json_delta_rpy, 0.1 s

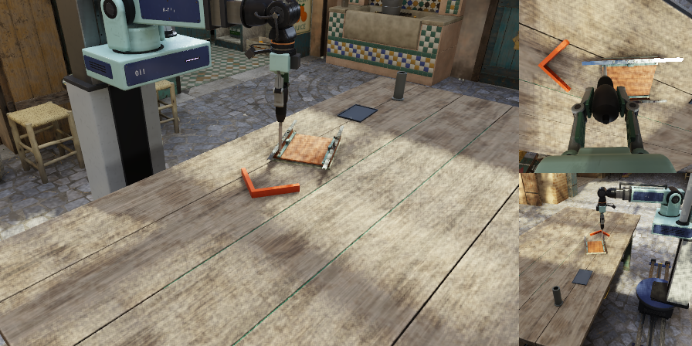R 552 125 198, 0 0 -100, -41 91 1, 37. Base. Camera 1292 -750 610, -60 63 -50, 73 68 0

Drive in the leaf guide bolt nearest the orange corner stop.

{"arm": {"grip": 0.00}}
